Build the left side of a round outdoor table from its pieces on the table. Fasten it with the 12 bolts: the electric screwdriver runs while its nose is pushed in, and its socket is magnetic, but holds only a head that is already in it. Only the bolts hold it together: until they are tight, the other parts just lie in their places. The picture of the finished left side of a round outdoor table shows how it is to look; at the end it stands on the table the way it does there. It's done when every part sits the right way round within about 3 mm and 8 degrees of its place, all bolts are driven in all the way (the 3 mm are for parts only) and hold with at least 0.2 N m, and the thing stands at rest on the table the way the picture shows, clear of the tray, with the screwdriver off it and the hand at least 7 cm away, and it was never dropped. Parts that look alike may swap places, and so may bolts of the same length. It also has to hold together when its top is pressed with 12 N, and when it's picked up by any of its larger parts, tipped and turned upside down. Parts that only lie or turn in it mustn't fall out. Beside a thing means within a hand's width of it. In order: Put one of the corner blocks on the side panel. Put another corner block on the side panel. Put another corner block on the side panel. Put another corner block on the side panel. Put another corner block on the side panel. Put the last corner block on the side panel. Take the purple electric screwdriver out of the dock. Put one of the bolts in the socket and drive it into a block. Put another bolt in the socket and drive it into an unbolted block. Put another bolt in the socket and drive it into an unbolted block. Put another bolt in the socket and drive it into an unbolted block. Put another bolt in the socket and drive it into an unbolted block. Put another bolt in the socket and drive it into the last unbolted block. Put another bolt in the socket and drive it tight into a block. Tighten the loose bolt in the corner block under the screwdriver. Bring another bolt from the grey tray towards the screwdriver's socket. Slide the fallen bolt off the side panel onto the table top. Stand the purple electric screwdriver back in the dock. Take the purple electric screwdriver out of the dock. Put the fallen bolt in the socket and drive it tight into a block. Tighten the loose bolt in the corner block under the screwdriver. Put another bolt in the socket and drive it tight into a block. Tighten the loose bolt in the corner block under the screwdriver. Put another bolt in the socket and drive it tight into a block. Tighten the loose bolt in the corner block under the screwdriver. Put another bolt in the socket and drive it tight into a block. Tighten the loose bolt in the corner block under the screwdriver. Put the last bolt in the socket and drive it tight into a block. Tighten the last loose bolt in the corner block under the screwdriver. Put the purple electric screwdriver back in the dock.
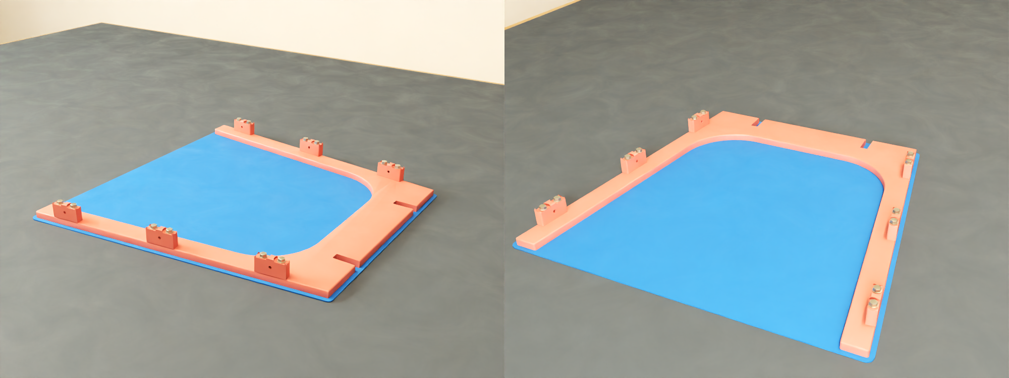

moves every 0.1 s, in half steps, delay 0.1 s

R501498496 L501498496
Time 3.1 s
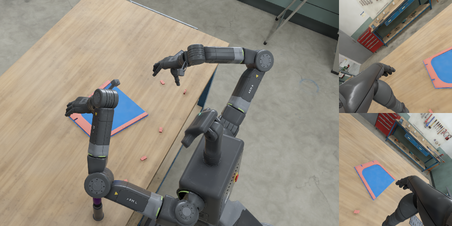C553 R536824535500600499410501543096t515488623i521606624m504606625r487607622l472604602e634790541 L455817473500600500590500457096t515512623i521394624m504394625r487393622l472396602e476822404

hold
hold
R501496498 L501498498
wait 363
Re494512511
R501498496e486530527
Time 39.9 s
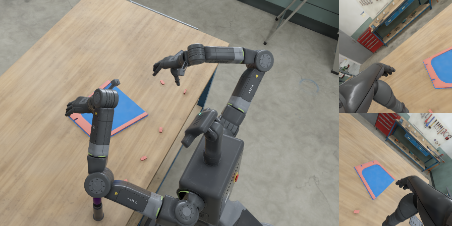C553 R536823536500600499410501543096t515488623i521606624m504606625r487607622l472604602e634790541 L455817473500600500590500457096t515512623i521394624m504394625r487393622l472396602e476822404

Re478544539
Re476546539
Re475544534
Re476540529
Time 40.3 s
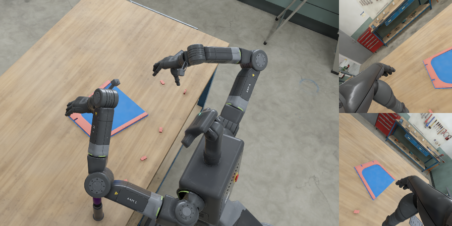C553 R536824535500600499410501543096t515488623i521606624m504606625r487607622l472604602e631797548 L455817473500600500590500457096t515512623i521394624m504394625r487393622l472396602e476822404

Re476536527
Re477532522
Re478530521
Re478530518
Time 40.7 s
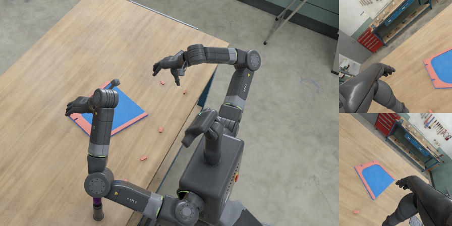C553 R536824535500600499410501543096t515488623i521606624m504606625r487607622l472604602e626805553 L455817473500600500590500457096t515512623i521394624m504394625r487393622l472396602e476821404

Re480526515
Re479526514
Re479524514
Re480522512
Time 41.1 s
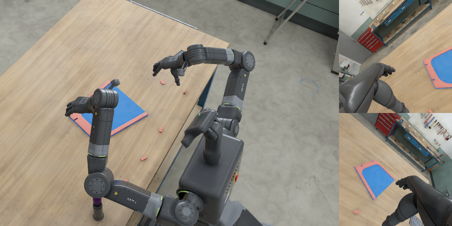C553 R536824535500600499410501543096t515488623i521606624m504606625r487607622l472604602e622810556 L455817473500600500590500457096t515512623i521394624m504394625r487393622l472396602e476822404

Re480522512
Re478522511
Re480522509
Re480522509
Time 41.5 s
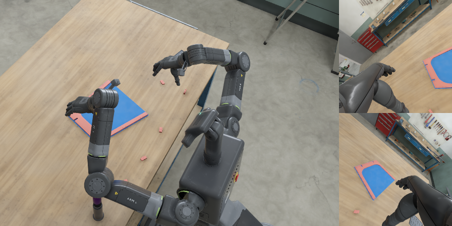C553 R536824535500600499410501543096t515488623i521606624m504606625r487607622l472604602e618814558 L455817473500600500590500457096t515512623i521394624m504394625r487393622l472396602e476821404

Re477522509
hold
Re489512504
hold
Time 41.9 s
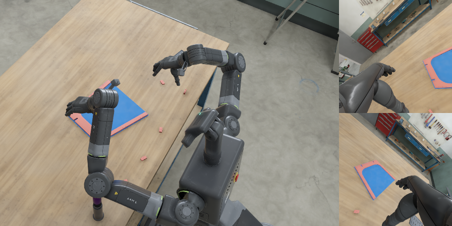C553 R536824535500600499410501543096t515488623i521606624m504606625r487607622l472604602e614818560 L455817473500600500590500457096t515512623i521394624m504394625r487393622l472396602e476821404

hold
hold
hold
hold
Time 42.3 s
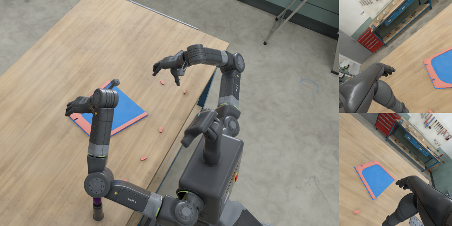C553 R536824535500600499410501543096t515488623i521606624m504606625r487607622l472604602e614819560 L455817473500600500590500457096t515512623i521394624m504394625r487393622l472396602e476822404

R501498498
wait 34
R501498498
R503498500500502500500
R505498504502504501500
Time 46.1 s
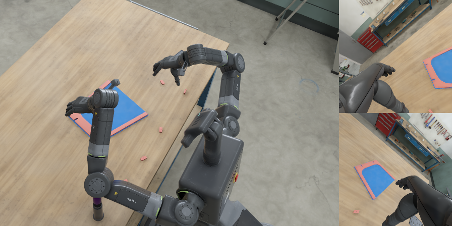C553 R536824536500600499410501543096t515488623i521606624m504606625r487607622l472604602e614819560 L455817473500600500590500457096t515512623i521394624m504394625r487393622l472396602e476822404

R506500508503506500500e511498499
R507500511503506500500
R508500512502506501500e518496497
R511504514500508500500
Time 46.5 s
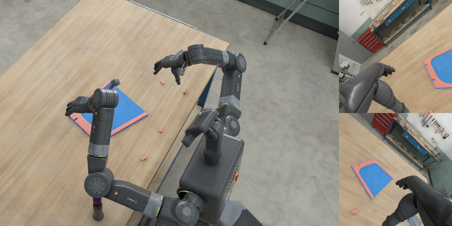C553 R537824538500600500411500546096t515488623i521606624m504606625r487607622l472604602e615819560 L455817473500600500590500457096t515512623i521394624m504394625r487393622l472396602e476821404

R512504517500510500500e523498493
R512506520500512500500
R514506524502512501500e526502493
R515506525502512501500
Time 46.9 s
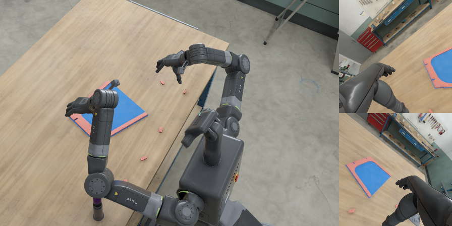C553 R539826542500600500415500553096t515488623i521606624m504606625r487607622l472604602e620819559 L455818473500600500590500457096t515512623i521394624m504394625r487393622l472396602e476822404

R519510524500512503500e532506492
R521514525499514502500
R518516528497514503500e530512491
R517520527496514502500
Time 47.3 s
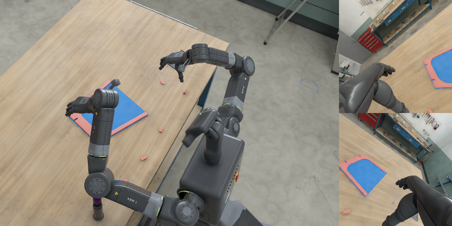C553 R543828548499600500420499560096t515488623i521606624m504606625r487607622l472604602e625820558 L455817473500600500590500457096t515512623i521394624m504394625r487393622l472396602e476821404

R517522527495512503500
R517526524493512502500
R514528521493510502500
R510530519492510504500
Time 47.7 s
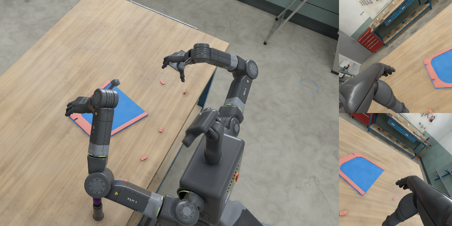C553 R545833553497600495425501567096t515488623i521606624m504606625r487607622l472604602e630825557 L455817473500600500590500457096t515512623i521394624m504394625r487393622l472396602e476821404

R506534515491508505500
R501538511491506505500e514536496
R496540505491504505500e506540499
R490540500489502504500e499544502
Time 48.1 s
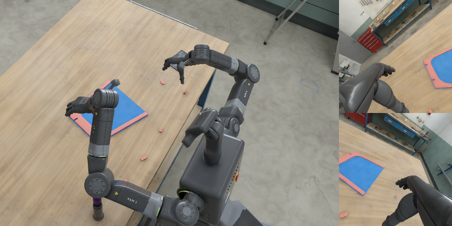C553 R546841556493599489429503570096t515488623i521606624m504606625r487607622l472604602e634831556 L455817473500600500590500457096t515512623i521394624m504394625r487393622l472396602e476822404

R484538495488500506500e492544504 Le501496498
R476536488489498507500e486544504
R470534480489496507500e479542504 Le507494495
R465536474489492504500e471540504 Le510498498
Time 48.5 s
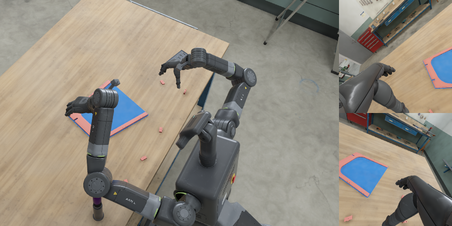C553 R542849555490598481429506570096t515488623i521606624m504606625r487607622l472604602e633840556 L455818473500600500590500457096t515512623i521394624m504394625r487393622l472396602e475822404

R460530470492490504500e465536505 Le513494497
R449532458493486505500e455538505 Le513498500
R432548442492480504500e436546509
R410572430493474502500e413556515 Le507506501
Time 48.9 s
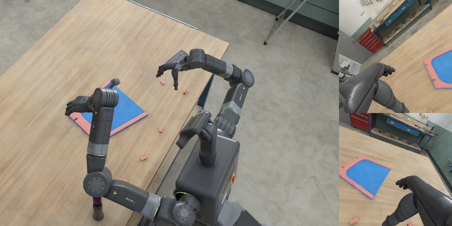C553 R540849553487597478427506568096t515488623i521606624m504606625r487607622l472604602e631842557 L455816473500600500590500457096t515512623i521394624m504394625r487393622l472396602e475821404

R403570423496472499500e406550517
R417546427500476500500e419530514
R443516440502482501500e443504510
R457508442503482503500e452494508
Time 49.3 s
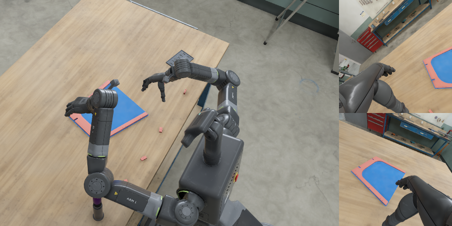C553 R524860541490596473418508556096t515488623i521606624m504606625r487607622l472604602e616850560 L455818473500600500590499457096t515512623i521394624m504394625r487393622l472396602e476822404

R461504443506482502500e452490508
R463504444507482501500e448486507
R463504447508484499500e449482505
R466504449510484500500e453478503
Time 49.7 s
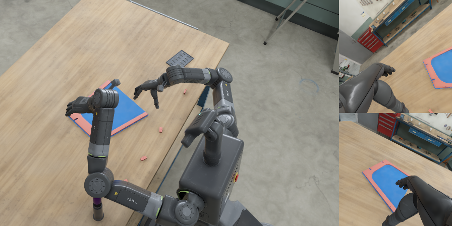C553 R515862529494597475411506545096t515488623i521606624m504606625r487607622l472604602e606849561 L455817473500600500590500457096t515512623i521394624m504394625r487393622l472396602e476822404

R472502452511484499500e459474503
R479502457511484499500e460472501
R481500464511486499500e463470501
R482502465511488499500e466472501
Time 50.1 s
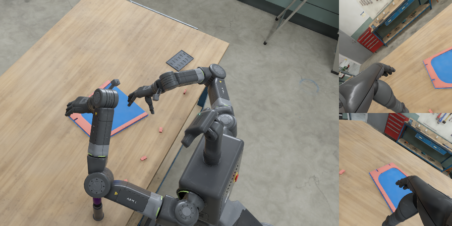C553 R510863520497598482406503535096t515488623i521606624m504606625r487607622l472604602e597844562 L455817473500600500590500457096t515512623i521394624m504394625r487393622l472396602e476821404

R484500469513490500500e470470499
R489500473513490500500e474470497
R492500478511492499500e478472498
R494500482510494498500e478476498
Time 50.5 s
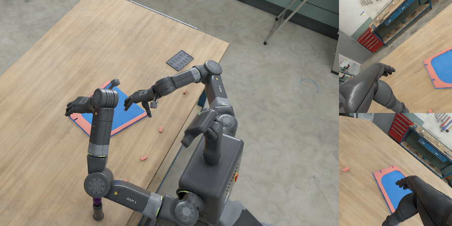C553 R507864515499600491404501528096t515488623i521606624m504606625r487607622l472604602e591838562 L455817473500600500590500457096t515512623i521394624m504394625r487393622l472396602e476821404

R494500485510494498500e481478498
R494500488508494499500
R496498489507496501500e490482497
R499500492506498499500
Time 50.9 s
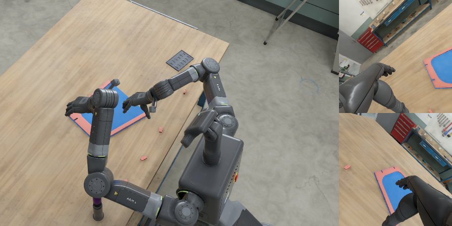C553 R506864513500600496403501525096t515488623i521606624m504606625r487607622l472604602e587833561 L455817473500600500590500457096t515512623i521394624m504394625r487393622l472396602e476821404

R499498494506498499500
hold
R500498497
hold
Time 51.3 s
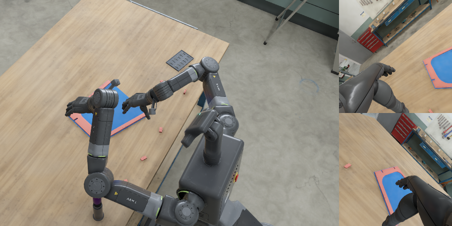C553 R505864513501600499403501524096t515488623i521606624m504606625r487607622l472604602e586832561 L455817473500600500590500457096t515512623i521394624m504394625r487393622l472396602e476821404

hold
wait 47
R499500494 L501498493502502501500
R493504487 L503500484507504504500
R485512475e471498494 L504506467512508507500e482522449
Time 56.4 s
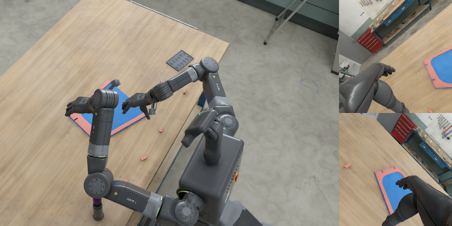C553 R505865512500600499403501524096t515488623i521606624m504606625r487607622l472604602e586832561 L455817473500600500590501456096t515512623i521394624m504394625r487393622l472396602e476822403

R474522459 L503510448521514512500e476528409
R463532444 L504514431527518517500e478534371
R455540432 L508516414536524519500e489556346
R451550424 L511524401539530522500
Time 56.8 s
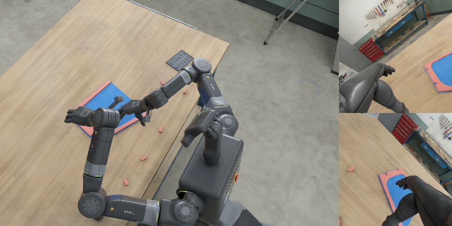C553 R499870504501600499403501523096t515488623i521606624m504606625r487607622l472604602e577832558 L455820463491598516584516449096t515512623i521394624m504394625r487393622l472396602e472827387

R447552416 L510528390540536520500
R446552415 L510528384535540513500
R446552415 L508528383528542507500
R445552416 L507526387518544500500
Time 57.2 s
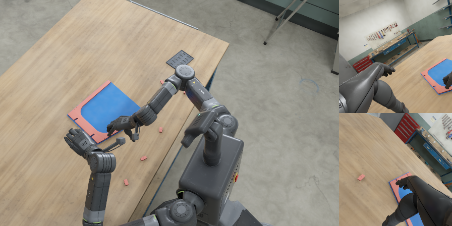C553 R490879490501600499403501524096t515488623i521606624m504606625r487607622l472604602e559837550 L457824446486590541569538439096t515512623i521394624m504394625r487393622l472396602e476845354

R443552418e421528433 L506524391506546492500
R444552423 L502522399497546485500
R450548431 L501520410494544482500
R461538443499500502500 L500516428493540484500
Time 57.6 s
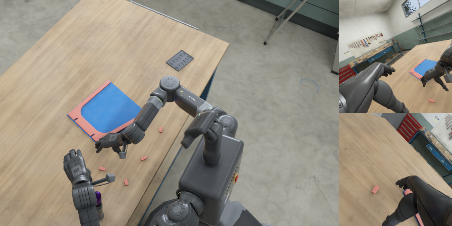C553 R478890473501600500403501524096t515488623i521606624m504606625r487607622l472604602e543843537 L459830424503588548550540423096t515512623i521394624m504394625r487393622l472396602e490852331

R473528457 L501512444494532488500
R481520469 L502508460495522491500
R488510480 L502506476495514493500
R493506489 L501504486497508497500
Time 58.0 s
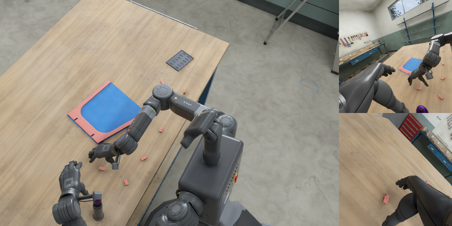C553 R471897463501600499403501524096t515488623i521606624m504606625r487607622l472604602e536847527 L459833411522588542534533412096t515512623i521394624m504394625r487393622l472396602e492853329

R498502496 L504502493498506499500
R500500500
R501498498
hold
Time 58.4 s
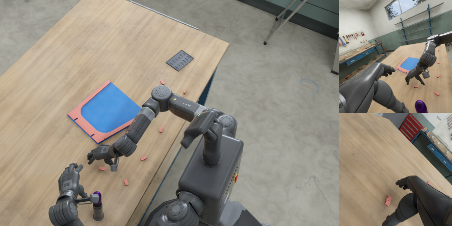C553 R470898462501600499403501524096t515488623i521606624m504606625r487607622l472604602e535848526 L459834410525588540531532410096t515512623i521394624m504394625r487393622l472396602e492853329

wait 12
Ri498500500m500488501r500494501l500499500
Ri496500500m500457488r500467498l502482507
Ri495500500m502441464r502438474l505451500
Ri496500500m502454454r502443453l507437475
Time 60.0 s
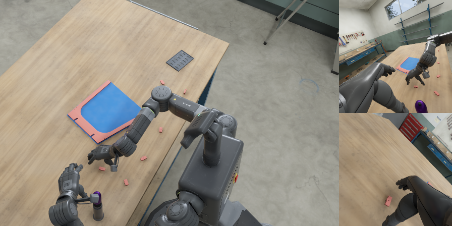C553 R470898462501600499403501524095t515488623i519606624m504591625r487597623l472600604e535848525 L459834410525588540531532410096t515512623i521394624m504394625r487393622l472396602e492853329

Rm502478464r503467451l505454453
Rm501495484r502492471l503482460
Rm500498493l500499479
Rm500500495l501500496
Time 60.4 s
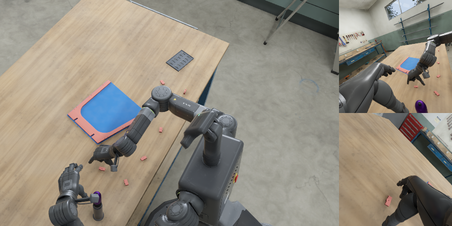C553 R470898462501600499403501524072t515488623i515605624m506544579r490540572l478538567e535848525 L459834410525588540531532410096t515512623i521394624m504394625r487393622l472396602e492853329

Rr500501496l501501496
hold
Rl500501498 Li499500500m500508500r500502501
Li497500500m500530494r500525500l501510505
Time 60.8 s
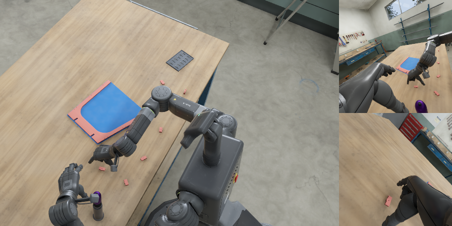C553 R470898462501600499403501524072t515488623i515605624m506544574r490540567l479539560e535848525 L459834410525588540531532410096t515512623i521394624m504394625r487393622l472396602e492853329

Rr500500499 Li495500500m501553474r501555484l504540505
Li495500500m502552453r502561458l507563484
Lm502532456r502540445l506553458
Lr501514460l502526457
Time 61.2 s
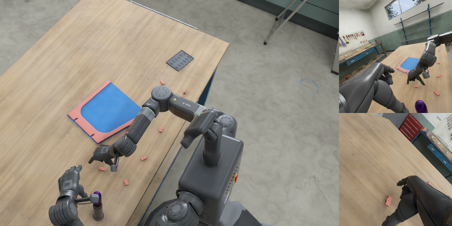C553 R470898462501600499403501524072t515488623i515605624m506544574r490540566l479539560e535848525 L459834410525588540531532410081t515512623i517395624m505436611r488434616l474421610e492853329

Ll501504471
Lr501500496l500499489
hold
Ri500497501 Ll501500498
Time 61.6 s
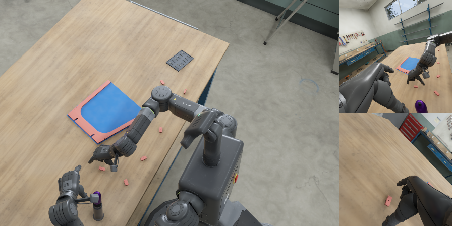C553 R470898462501600499403501524072t515488623i515605624m506544574r490540566l479539560e535848525 L459834410525588540531532410072t515512623i515395624m506456575r489460567l478461563e492853329

R503500500t500506501i500489501
R501506498t500511501i500484499e498496496
R501508498t500512501i500486496
R501508498t500511500i500488489
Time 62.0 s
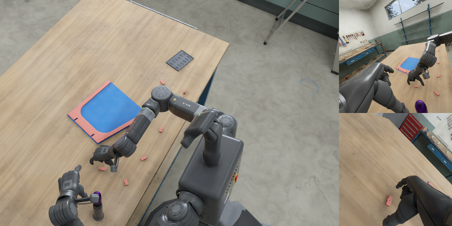C553 R470899462501600499403501524057t515496624i515591624m506544574r490540566l479539560e535848525 L459834410525588540531532410072t515512623i515395624m506457575r491460566l479461560e492853329

R504508498t500510494i501488484
R504510498t500512486i501489487
R503510500t500512483i500495493
R503510500t501510487i500497498
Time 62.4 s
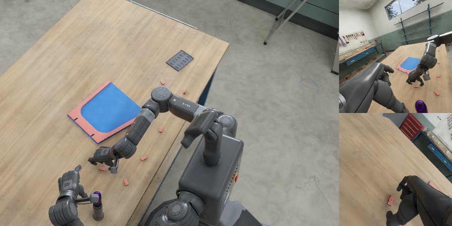C553 R470901461501600499403501524034t516511616i516576608m506544574r490540566l479539560e535849525 L459834410525588540531532410072t515512623i515395624m506457575r491460566l479461560e492853329

R502508501t499502499i500496499
R503508500t500506502i502490497m500500498r500500498l500500498
R504508501t501514497i503485495m500500497r500500497l500500497
R504510501t502520493i503484494m500500497l501500497
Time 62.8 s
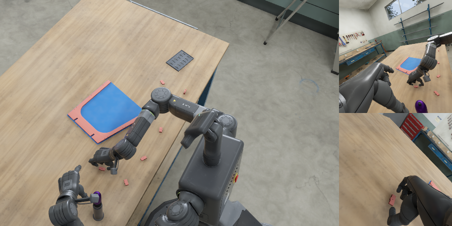C553 R470903461501600499403501524024t515518610i517569606m506544573r490540565l479539559e535850525 L459834410525588540531532410072t515512623i515395624m506457575r491460566l479461560e492853329

R502510501t501514494i501491497m500500497r500500497l501501497
R500510503t500492500i498512505m500500502r500500502l500500502
R502508501i497516506r500500502l500500502
R502508501m500499503l500499503
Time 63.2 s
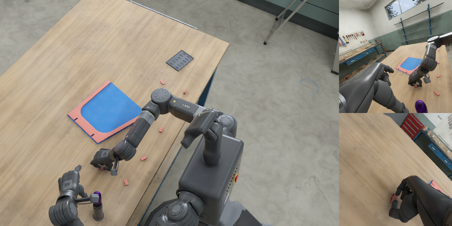C553 R470906461501600499403501524004t517533604i519560603m506544570r490540563l479540556e535852524 L459834410525588540531532410072t515512623i515395624m506457575r491460566l479461560e492853329

R502506501m500500502r500500502
R502504501l500500501
R503502500
R503502500
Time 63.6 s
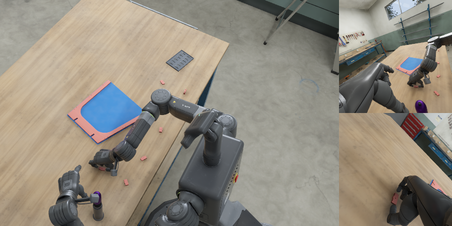C553 R470907461501600499403501524023t517521606i516574608m506543574r490540566l479539559e535853524 L459834410525588540531532410072t515512623i515395624m506457575r491460566l479461560e492853329

hold
R502500501
R502500501
R503502500
hold
